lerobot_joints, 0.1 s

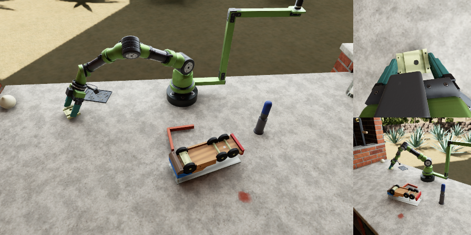R joints 56 53 -44 92 75 52 -101, 104 -571 799, 33 -46 -82, -85 -52 -5, 83. Camera 1060 -115 1685, -70 6 -71, 7 100 1
{"j1.pos": 56.2, "j2.pos": 53.0, "j3.pos": -43.8, "j4.pos": 92.0, "j5.pos": 74.9, "j6.pos": 52.2, "j7.pos": -100.6, "grip.pos": 88}

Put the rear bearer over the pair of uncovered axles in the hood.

{"j1.pos": 52.8, "j2.pos": 51.6, "j3.pos": -48.7, "j4.pos": 93.6, "j5.pos": 71.9, "j6.pos": 60.2, "j7.pos": -88.8, "grip.pos": 78}
